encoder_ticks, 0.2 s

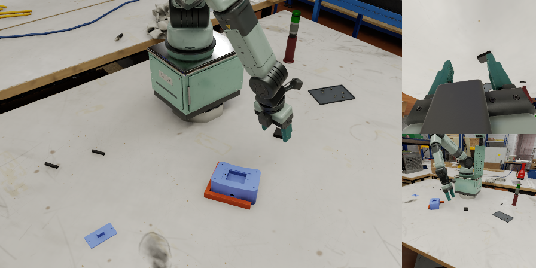R joints 38 48 38 127 -23 19 97, 360 5 119, -4 35 -94, -99 -10 0, 64. Camera 874 -688 816, -59 48 -65, 63 78 0
2481,2589,2477,3498,1783,2261,3153,64

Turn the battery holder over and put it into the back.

2547,2669,2560,3473,1752,2325,3093,64
